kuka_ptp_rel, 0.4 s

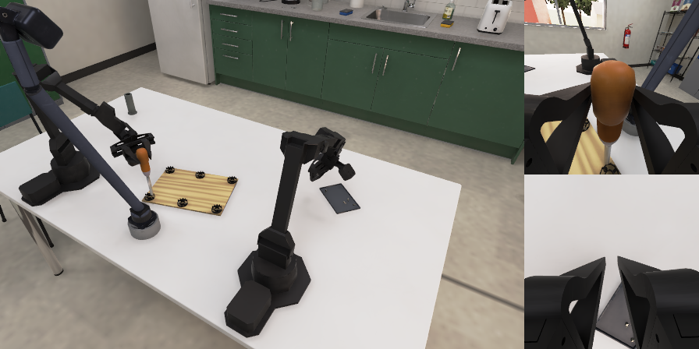R joints 0 17 100 20 64 89, 475 -408 827, 1 31 -95, 99 -14 -4, 14. L joints 60 -6 139 112 56 43, 114 69 957, -35 -93 -15, -94 35 0, 36. Camera -491 -757 1633, 68 40 -62, 52 -86 0

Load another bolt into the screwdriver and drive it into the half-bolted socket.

R: PTP_REL {A1 -6.61, A2 -0.18, A3 -1.40, A4 -12.77, A5 0.91, A6 6.27}
R: GRIP(7.7)
L: GRIP(32.4)
